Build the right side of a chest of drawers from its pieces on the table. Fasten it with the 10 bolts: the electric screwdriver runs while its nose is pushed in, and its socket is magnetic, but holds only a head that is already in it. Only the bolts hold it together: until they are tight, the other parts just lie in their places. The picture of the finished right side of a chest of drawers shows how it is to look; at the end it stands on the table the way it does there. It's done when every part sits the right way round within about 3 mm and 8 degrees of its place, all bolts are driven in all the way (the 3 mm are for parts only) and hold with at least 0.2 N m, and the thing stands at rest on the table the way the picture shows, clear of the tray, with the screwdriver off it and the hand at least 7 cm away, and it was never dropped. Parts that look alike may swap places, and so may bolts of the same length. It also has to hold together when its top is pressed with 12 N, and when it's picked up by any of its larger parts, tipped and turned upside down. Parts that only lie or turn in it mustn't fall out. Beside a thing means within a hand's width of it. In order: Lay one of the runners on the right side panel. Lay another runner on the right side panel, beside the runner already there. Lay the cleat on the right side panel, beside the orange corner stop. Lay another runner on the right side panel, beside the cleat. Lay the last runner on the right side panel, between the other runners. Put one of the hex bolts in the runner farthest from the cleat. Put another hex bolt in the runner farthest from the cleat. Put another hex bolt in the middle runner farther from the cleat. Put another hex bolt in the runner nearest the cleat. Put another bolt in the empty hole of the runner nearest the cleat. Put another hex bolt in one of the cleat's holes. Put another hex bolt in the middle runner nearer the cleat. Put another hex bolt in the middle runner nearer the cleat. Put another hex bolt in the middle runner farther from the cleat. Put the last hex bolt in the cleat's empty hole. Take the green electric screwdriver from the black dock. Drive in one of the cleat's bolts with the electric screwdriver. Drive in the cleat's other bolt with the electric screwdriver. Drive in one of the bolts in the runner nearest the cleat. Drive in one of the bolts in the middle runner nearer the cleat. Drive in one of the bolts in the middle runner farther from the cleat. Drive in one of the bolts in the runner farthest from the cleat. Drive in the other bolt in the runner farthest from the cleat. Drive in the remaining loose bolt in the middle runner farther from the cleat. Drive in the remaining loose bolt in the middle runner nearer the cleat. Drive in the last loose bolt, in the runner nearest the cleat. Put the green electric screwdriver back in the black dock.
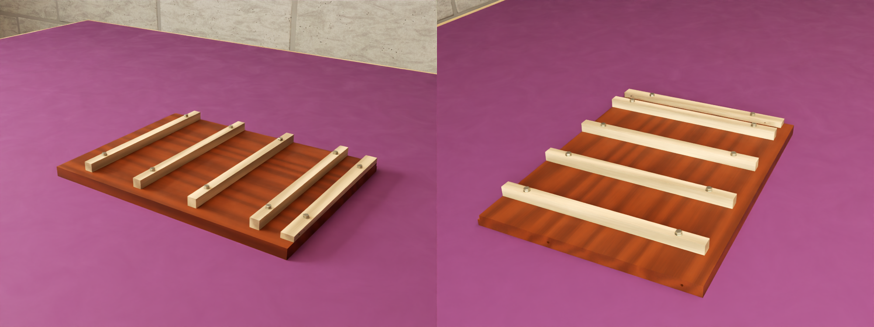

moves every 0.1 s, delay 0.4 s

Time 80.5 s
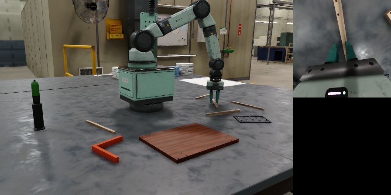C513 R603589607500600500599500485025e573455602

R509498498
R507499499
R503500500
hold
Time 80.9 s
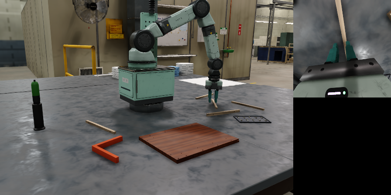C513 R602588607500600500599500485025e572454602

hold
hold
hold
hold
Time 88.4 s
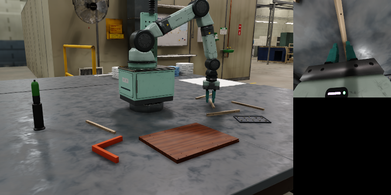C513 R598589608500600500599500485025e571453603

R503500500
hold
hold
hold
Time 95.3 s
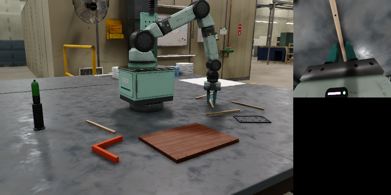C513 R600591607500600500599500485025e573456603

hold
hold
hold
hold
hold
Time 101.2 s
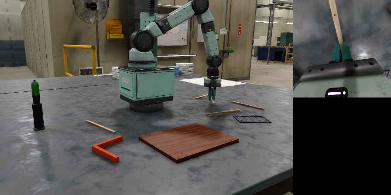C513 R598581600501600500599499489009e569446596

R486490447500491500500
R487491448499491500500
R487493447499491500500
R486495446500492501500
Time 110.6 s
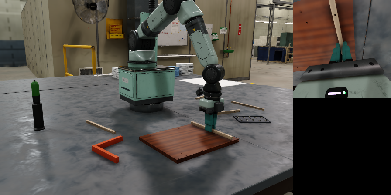C513 R565587481500600500584500555009e532458507

R500502500
hold
R500501500
R500501500
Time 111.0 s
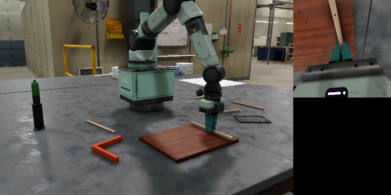C513 R565588481500600500584500555009e533459507

hold
R500501500
hold
hold
hold
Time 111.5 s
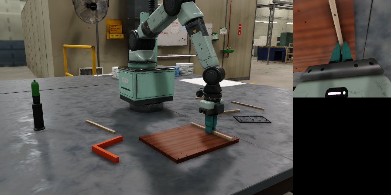C513 R565589481500600500584500555009e533460507

Re504499502
hold
hold
hold
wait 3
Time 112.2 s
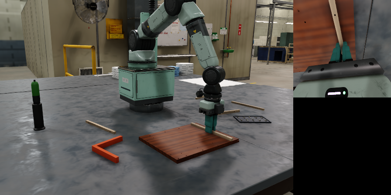C513 R565589481500600500584500555009e534459507

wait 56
R500500500500500500514
R500500500500500500510
hold
hold
hold
hold
hold
hold
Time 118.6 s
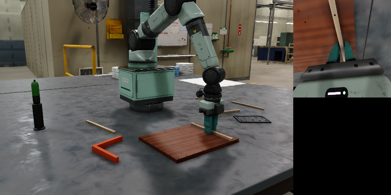C513 R565589481500600500584500555019e534459507

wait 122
R500497500
R500492501
R504485507
R512479517
R520478528
R526481535
R529485539500500500506
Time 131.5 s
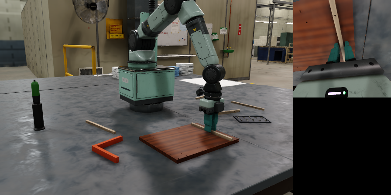C513 R566585482500600500584500555019e533457509

R531489542
R531492543
R531493542
R532494542
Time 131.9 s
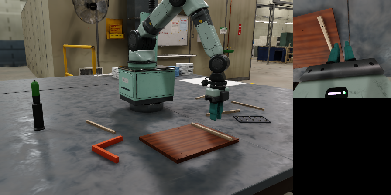C513 R576577497500600500584500555019e541448519

R533496542
R532497542
R532498543
R532499543
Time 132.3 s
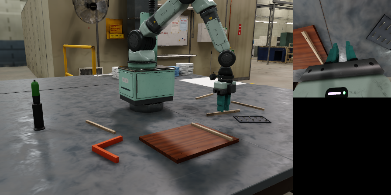C513 R590574515500600500584500555025e551445532

R532500543
R532500544
R531500543
R532502544
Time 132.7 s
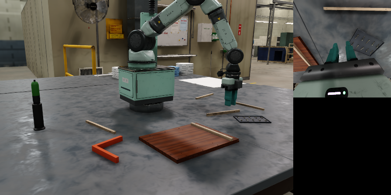C513 R604573534500600500584501555025e561446544

R532503541
R532505541
R532506542
R531507542e515521522
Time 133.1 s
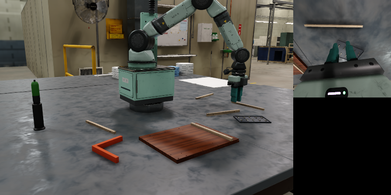C513 R618573553500600500584501555025e569450557

R531507542
R530509541
R531512542
R528514538
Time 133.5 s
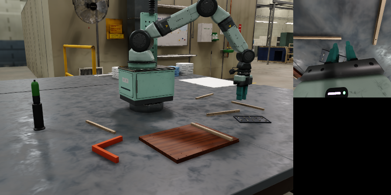C513 R632575571499600500584501555025e576458568

R524517534
R517518523
R509516512
R504511505
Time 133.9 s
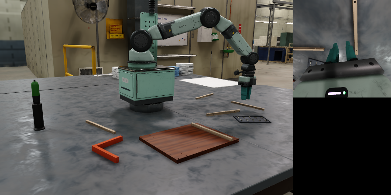C513 R645580588499600500584501555025e582471579

R502505502
hold
hold
hold
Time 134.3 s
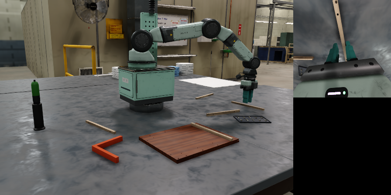C513 R650587595499600499584501555025e584481584

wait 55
R500503500
R499508500501500499500
R499511500
R499510500
R499506500
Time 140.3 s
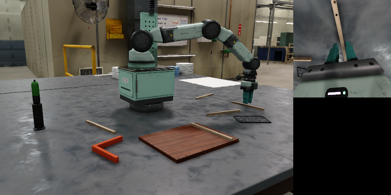C513 R650587595500600500584500555025e584482584

R498502499
R496499498
R496496497
R496495496
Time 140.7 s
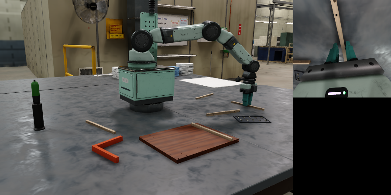C513 R650591595501600500584499555025e585484584

R495496497
R495497497
R495497496
R494499496
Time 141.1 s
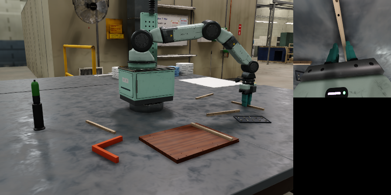C513 R648590594501600500584499555025e584481583

R494500496
R496500497
R499497499
R502496502
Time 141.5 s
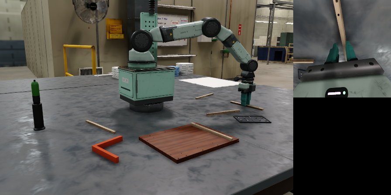C513 R646589593501600500584499555026e584478582

R507497505
R507499506
R504499503
hold
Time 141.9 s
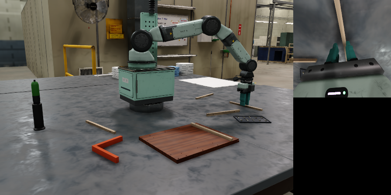C513 R645588592501600500584499555025e583476581

hold
hold
hold
hold
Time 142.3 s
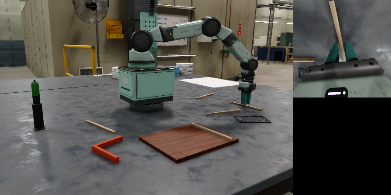C513 R647588594501600500584499555025e584478582

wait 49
R500501500
R498504499
R496507498
R497509498
R498507499
R497503499
R497499498
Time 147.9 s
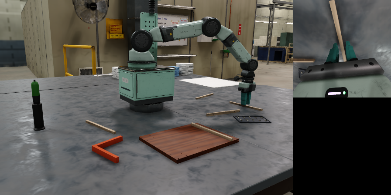C513 R646589593501600500584499555025e584479582

R497497497
R496496497
R496495497
R496496497
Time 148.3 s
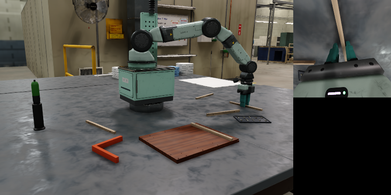C513 R645591593501600500584499555025e584479582

R495498496
R494500496
R495500497
R496499498
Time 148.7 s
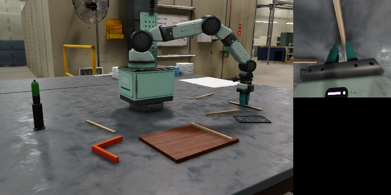C513 R643589591501600500584499555025e583476581

R497497498
R500497500
R505498504
R507499506
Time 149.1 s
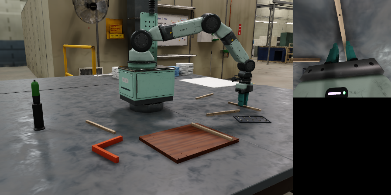C513 R641589590501600500584499555025e583474580

R505499503
hold
hold
hold
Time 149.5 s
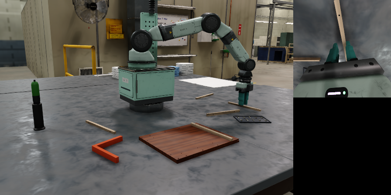C513 R643588591501600500584499555025e583474581

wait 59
R500501500
R502504501
R502508501
R501509500
R500508499
R500504500
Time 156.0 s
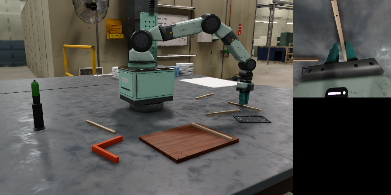C513 R643588591501600500584499555025e583475581

hold
hold
R500500500500500500475
hold
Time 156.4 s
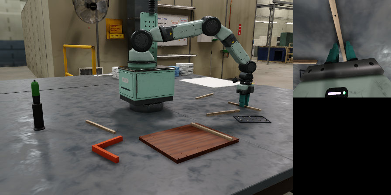C513 R644592591501600500584499555025e584478581

hold
hold
hold
hold
hold
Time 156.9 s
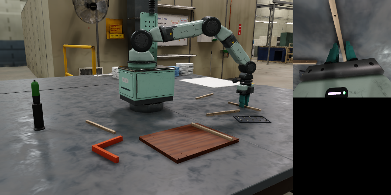C513 R644592591501600500584499555013e584478581

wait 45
R500498500
R499493499
R497485496
R490477488
R482473478
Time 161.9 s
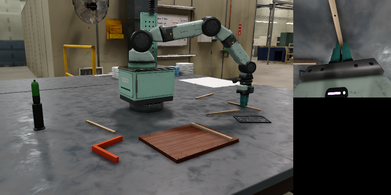C513 R644591591501600500584499555009e584478581

R475473467
R471478462
R469483459
R468487457
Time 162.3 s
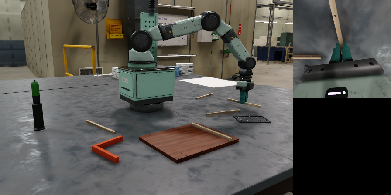C513 R639582586501600500584499555009e581467578

R468490458
R467492458e481481469
R467494458
R465495456
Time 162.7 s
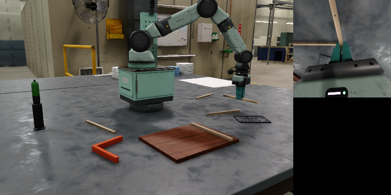C513 R626575569501600501584499555009e573453566

R465495455
R467496457
R467497457
R466497457
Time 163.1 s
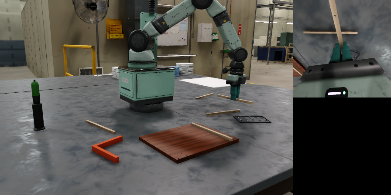C513 R611572550501600501584499555009e565446553

R466499458
R465502458
R466502458
R466502457
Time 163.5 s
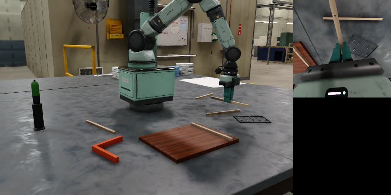C513 R597570531501600501584499555009e555442541

R467504457
R467506458
R468506459
R469506460
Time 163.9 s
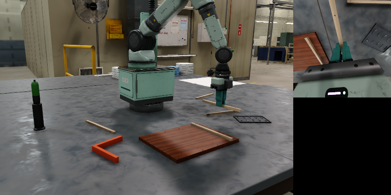C513 R582571513501600501584499555009e545441529

R468509459
R469512459
R469515459
R472516462e476520476
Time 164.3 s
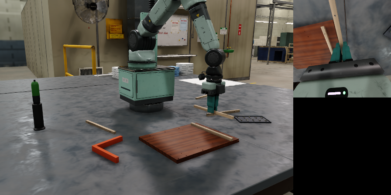C513 R568573495501600501584499555009e534444518

R477518470
R485518480
R490516488
R495512494
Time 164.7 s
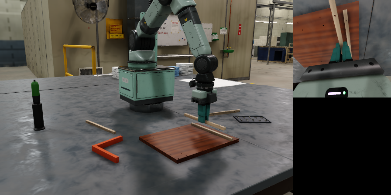C513 R554580477501600501584499555009e523452507

R499507498
hold
hold
hold
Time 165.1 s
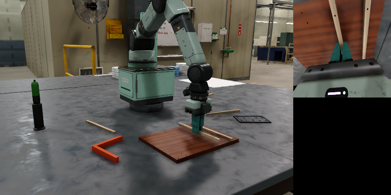C513 R550586471501600501584499555009e520458502

R500500500
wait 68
R499501499
hold
R499502500
hold
R500502500
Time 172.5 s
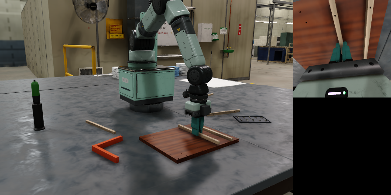C513 R550587471501600501584499555009e520459502

hold
R500502500
hold
hold
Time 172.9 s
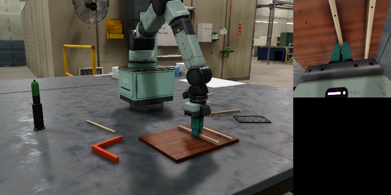C513 R549588471501600501584499555009e520459502

R500501500
hold
hold
hold
hold
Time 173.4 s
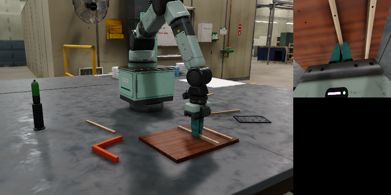C513 R549588471501600501584499555009e520460502

Re507499503
hold
hold
hold
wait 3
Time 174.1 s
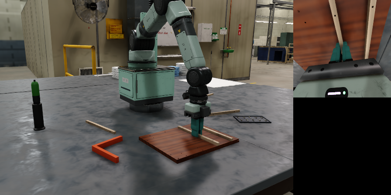C513 R549588471501600501584499555009e522459502

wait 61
R500500500500500500514
R500500500500500500510
hold
hold
hold
hold
hold
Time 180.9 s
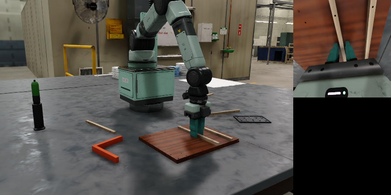C513 R549588471501600501584499555019e522459502

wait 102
R500498500
R500492501
R503485505500503500500
R510480513500509500500
R515481522500513501500
R518484527500516501500
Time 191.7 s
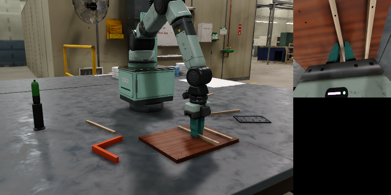C513 R549587471501600501584499555019e522458503

R519489529501518500509
R519493530501519500500
R519495530500518500500
R519496530500518500500
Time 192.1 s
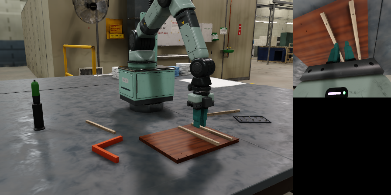C513 R555579480500600500592500539019e528450510

R520496531500518500500
R519497530500518500500
R519497531500518500500
R521497531500518500500
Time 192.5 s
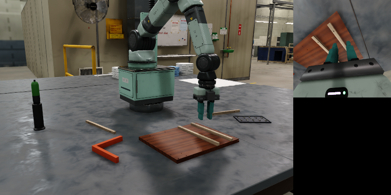C513 R563577493500600501599500512028e538445519

R521498530500518500500
R519499531501518500500
R519500531501518500500
R519500529500518500500
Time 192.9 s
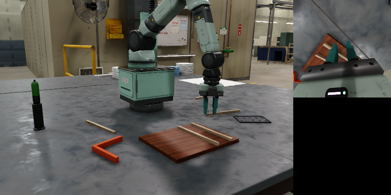C513 R572575506501600500599499484028e547442530

R520501530500518500500
R519502530500518500500
R518503530500518500500
R519503530500518500500
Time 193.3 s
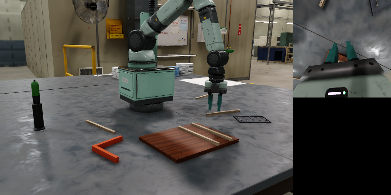C513 R581575519500600500591500458028e555442541

R520504530500518500500
R519505530500518500500
R520506531501518500500
R519508530500518500500
